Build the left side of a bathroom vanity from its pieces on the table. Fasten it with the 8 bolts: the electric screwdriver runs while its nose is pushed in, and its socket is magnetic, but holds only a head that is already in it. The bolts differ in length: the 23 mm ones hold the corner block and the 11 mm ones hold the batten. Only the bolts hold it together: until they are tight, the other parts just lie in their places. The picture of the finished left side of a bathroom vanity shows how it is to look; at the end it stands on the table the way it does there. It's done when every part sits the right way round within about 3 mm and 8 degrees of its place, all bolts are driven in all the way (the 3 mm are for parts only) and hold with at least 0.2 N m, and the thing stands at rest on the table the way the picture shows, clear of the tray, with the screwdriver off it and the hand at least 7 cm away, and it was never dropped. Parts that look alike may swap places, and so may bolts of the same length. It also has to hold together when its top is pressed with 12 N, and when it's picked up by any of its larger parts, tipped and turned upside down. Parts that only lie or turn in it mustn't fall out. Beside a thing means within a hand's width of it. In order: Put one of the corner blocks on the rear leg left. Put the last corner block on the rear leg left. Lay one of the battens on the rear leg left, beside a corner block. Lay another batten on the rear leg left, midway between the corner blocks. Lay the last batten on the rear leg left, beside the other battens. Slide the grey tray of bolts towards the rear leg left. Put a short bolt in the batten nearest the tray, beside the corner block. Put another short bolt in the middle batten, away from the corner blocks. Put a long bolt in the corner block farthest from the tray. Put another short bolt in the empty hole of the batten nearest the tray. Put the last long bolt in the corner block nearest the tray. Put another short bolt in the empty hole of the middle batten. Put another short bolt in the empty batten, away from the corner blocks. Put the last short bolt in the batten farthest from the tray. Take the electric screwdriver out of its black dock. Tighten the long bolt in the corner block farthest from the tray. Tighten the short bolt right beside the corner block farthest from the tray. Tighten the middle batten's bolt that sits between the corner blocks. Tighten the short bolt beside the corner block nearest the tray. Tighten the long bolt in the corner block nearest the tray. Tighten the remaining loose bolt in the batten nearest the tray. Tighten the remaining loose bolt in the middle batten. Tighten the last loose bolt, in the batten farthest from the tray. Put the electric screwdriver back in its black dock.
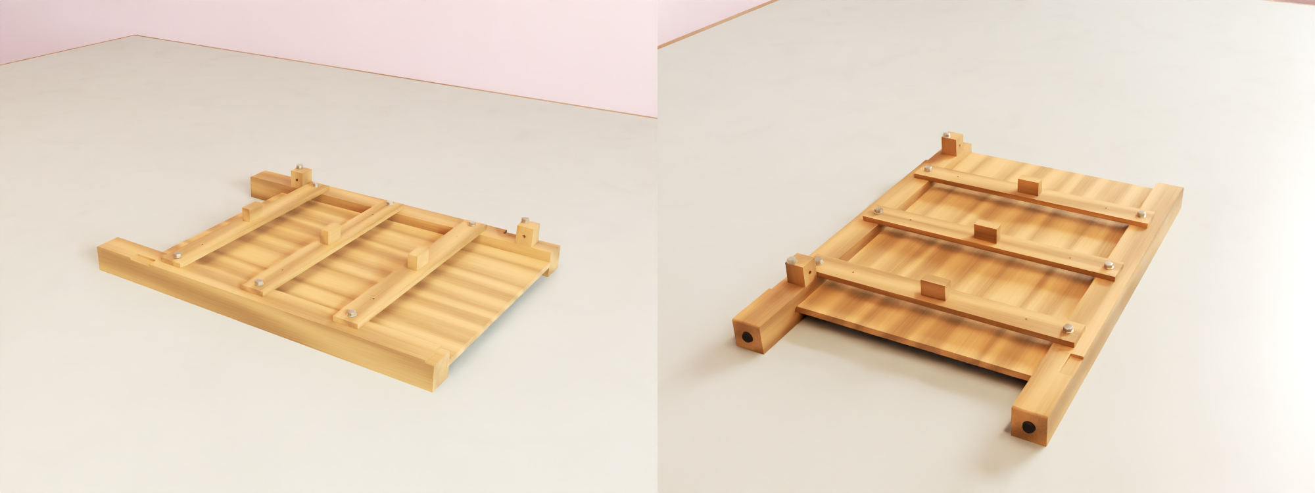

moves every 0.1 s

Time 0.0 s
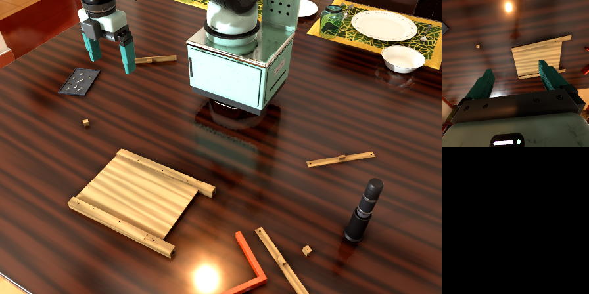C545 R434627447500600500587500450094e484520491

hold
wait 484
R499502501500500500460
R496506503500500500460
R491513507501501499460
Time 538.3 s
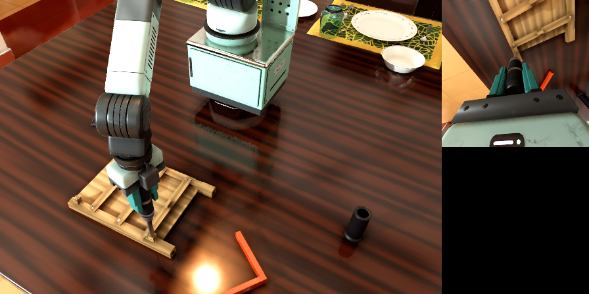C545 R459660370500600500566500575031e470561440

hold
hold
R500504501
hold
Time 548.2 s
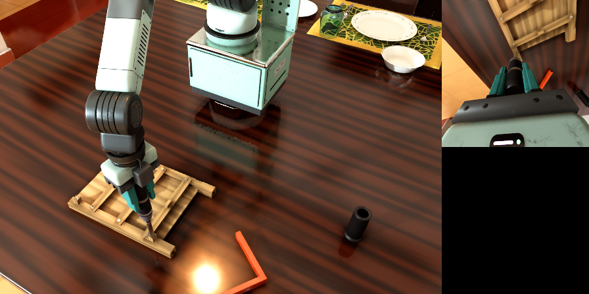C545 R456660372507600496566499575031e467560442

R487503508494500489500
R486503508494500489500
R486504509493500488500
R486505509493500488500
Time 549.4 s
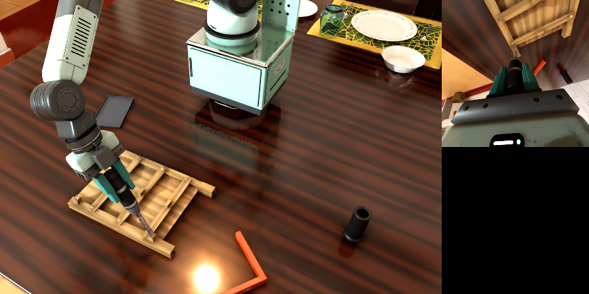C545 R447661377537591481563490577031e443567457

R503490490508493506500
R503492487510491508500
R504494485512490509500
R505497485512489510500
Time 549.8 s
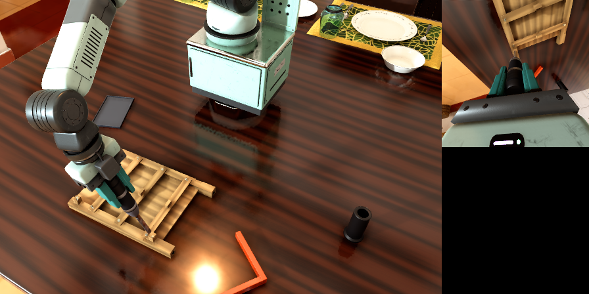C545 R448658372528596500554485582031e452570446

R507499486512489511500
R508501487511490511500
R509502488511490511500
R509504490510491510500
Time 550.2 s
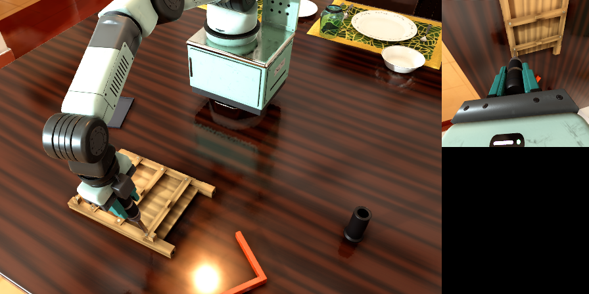C545 R451658366511598519545478587031e464581433

R509504492508493508500
R507504494505495506500
R504504497503497504500
R502504498502498503500
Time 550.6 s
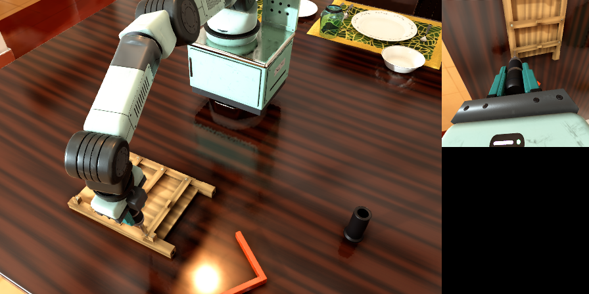C545 R454660364502597526541476588031e472589427

R501503499
R500502500
R500501500
hold
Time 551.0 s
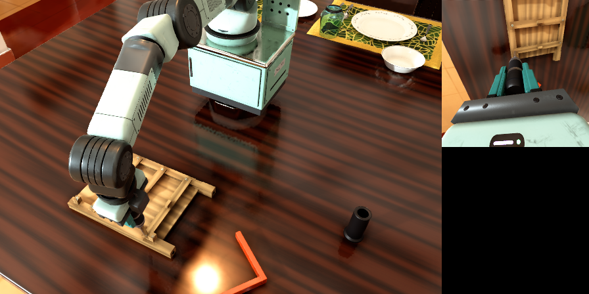C545 R454662364501597526540476588031e473591427

hold
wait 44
R500501501
R501503501
hold
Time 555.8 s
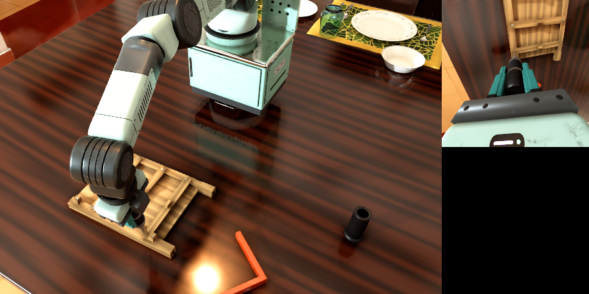C545 R454662364501597526540476588031e473591427

R500501500
R500501501
R500502501
hold
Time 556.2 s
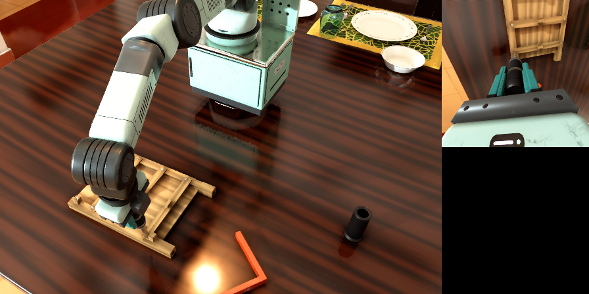C545 R454663365501597526540476588031e473591427

R500500501499500500500
R500499503497500500500
R500498507494500500500
R500498511491500500500
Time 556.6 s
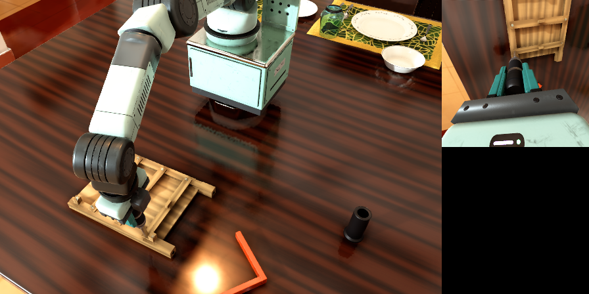C545 R454663365501597524540478589031e471583429

R500498513489500500500
R500499514489500500500
R500499514489500500500
R500500512491500500500
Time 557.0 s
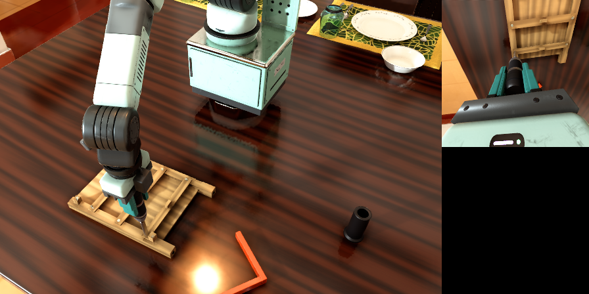C545 R454662372500600506540494591031e466566439

R500500509493500500500
R500500505
R500500502499500500500
hold
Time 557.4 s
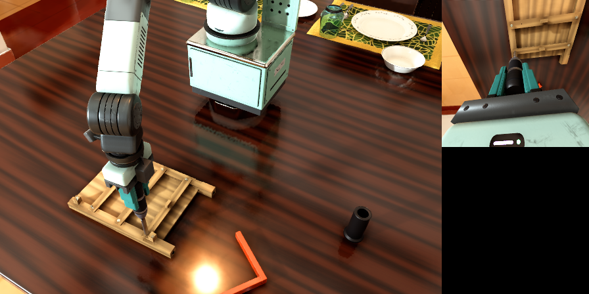C545 R454662374500600500540500591031e465561443

hold
Re510498496
hold
hold
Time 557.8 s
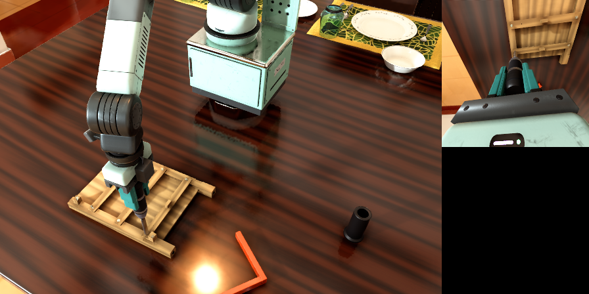C545 R454662374500600499540500591031e467560442

hold
hold
hold
hold
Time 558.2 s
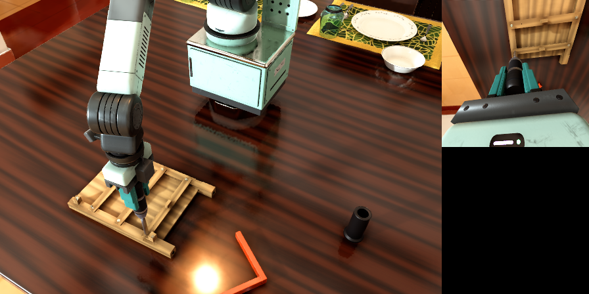C545 R454662374500600500540500591031e467560442

hold
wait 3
R500501500
R500502500
R500503501
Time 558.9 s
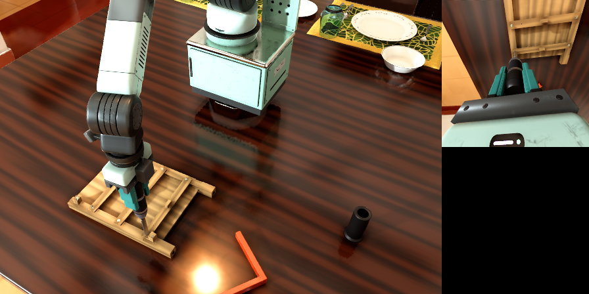C545 R454662374500600500540500591031e467560442

R500504501
R500504501
R500504500
R500504500
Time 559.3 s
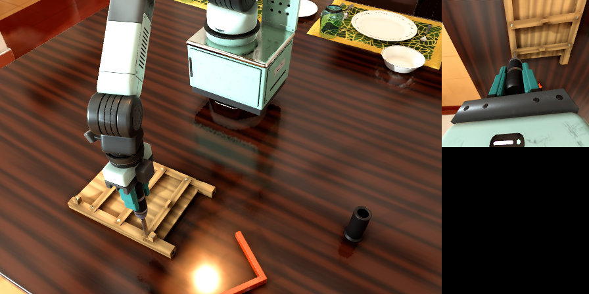C545 R454663374500600500540500591031e467560442

hold
R500504501
hold
hold
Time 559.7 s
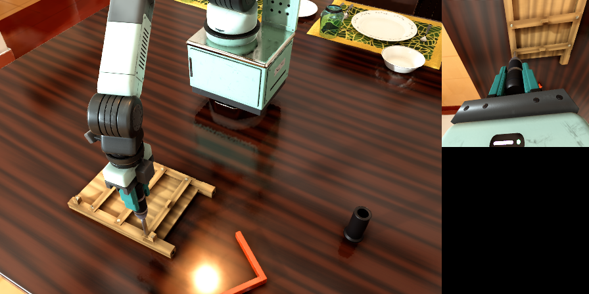C545 R454663374500600500540500591031e467560442

hold
hold
hold
R500504500
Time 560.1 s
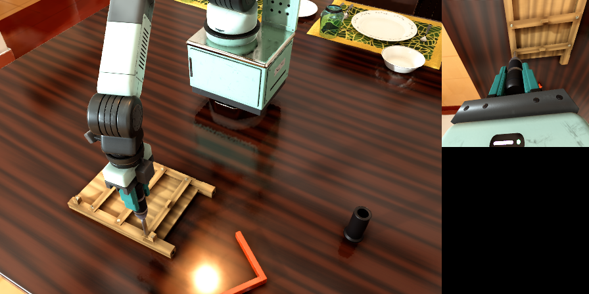C545 R454663374501600500540500591031e467560442

hold
hold
hold
hold
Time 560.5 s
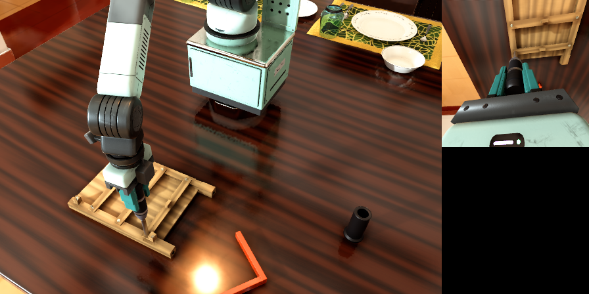C545 R454663374500600500540500591031e467561442

R500504501
hold
hold
hold
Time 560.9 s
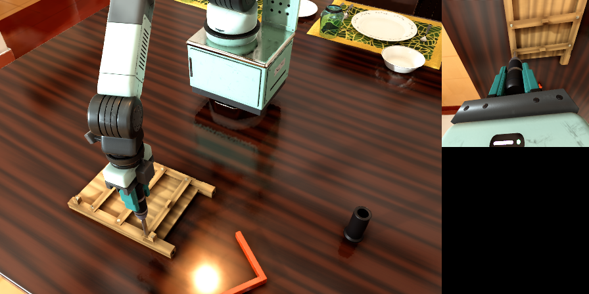C545 R454663374500600500540500591031e467561442

hold
hold
hold
hold
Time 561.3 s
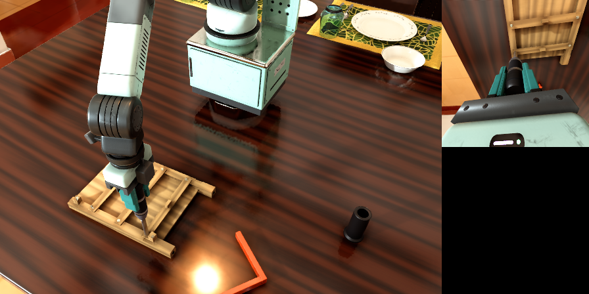C545 R454663374500600500540500591031e467561442

R500504500
hold
hold
hold
